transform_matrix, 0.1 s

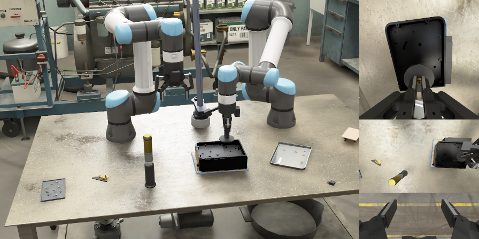R 527 -194 383, 0 0 -100, 0 100 0, 85. L 414 42 151, -1 1 -100, -99 16 1, 8. Camera 2127 -376 1045, -90 11 -43, 14 99 -3
right matrix: -1.000 0.000 0.004 0.527 0.000 1.000 0.001 -0.194 -0.004 0.001 -1.000 0.383; gripper: 0.085
left matrix: -0.155 -0.988 -0.006 0.414 -0.988 0.155 0.012 0.042 -0.011 0.008 -1.000 0.151; gripper: 0.008

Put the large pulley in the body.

right matrix: -1.000 0.000 0.004 0.527 0.000 1.000 0.003 -0.194 -0.004 0.003 -1.000 0.383
left matrix: -0.112 -0.994 -0.001 0.405 -0.994 0.112 0.003 -0.002 -0.003 0.001 -1.000 0.149; gripper: 0.000
